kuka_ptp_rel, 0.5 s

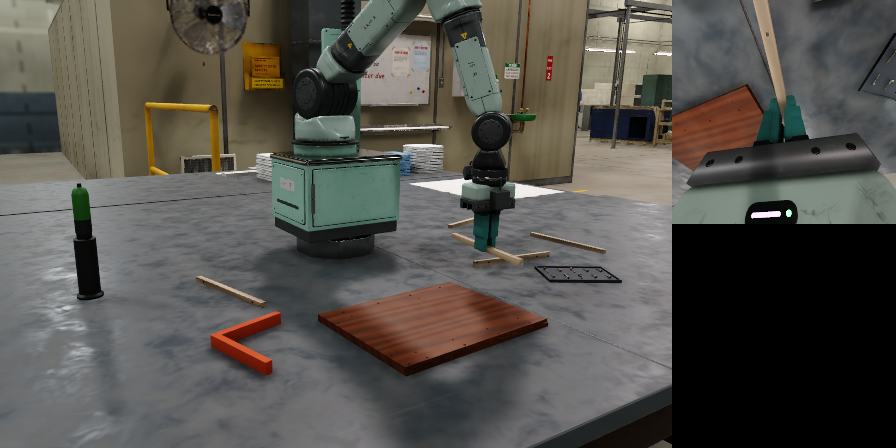R joints -13 46 10 117 -21 19 47, 392 119 88, -1 0 -100, 13 99 0, 9. Camera 1164 -663 371, -85 48 -22, 50 87 0

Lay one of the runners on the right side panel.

PTP_REL {A1 14.16, A2 8.64, A3 3.97, A4 -13.48, A5 -5.04, A6 6.52, A7 -18.03}
GRIP(0.3)
